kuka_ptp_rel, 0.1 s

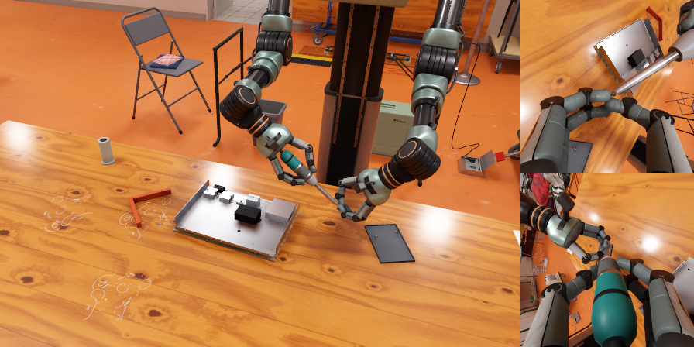R joints 21 -4 68 46 -86 60, 539 -30 243, 3 76 -65, 49 -58 -65, 18, tips 0 -18 145, 12 20 146, -12 15 146. L joints 26 -2 50 39 -78 43, 539 64 160, -1 -64 -77, -63 -60 50, 0, tips 0 5 128, 12 -4 130, -12 -4 130. Torso joints 932. Base. Camera 1380 127 827, -78 -26 -57, -32 95 2

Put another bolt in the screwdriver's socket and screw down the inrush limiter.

R: PTP_REL {A1 0.03, A2 -0.23, A3 -0.02, A4 -0.48, A5 0.01, A6 -0.64}
R: GRIP(3.9)
